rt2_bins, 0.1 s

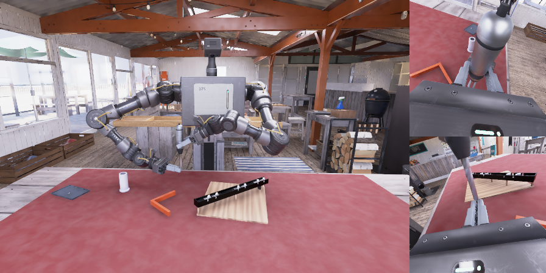R 282 -200 91, 34 93 -16, 94 -34 0, 3. L 286 -192 224, -8 -88 -48, -100 9 0, 35. Base. Camera 1359 -188 527, -96 11 -24, 11 99 0

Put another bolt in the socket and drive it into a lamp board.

0 128 128 130 139 124 128 243 128 128 128 128 128 128 254 128 128 128
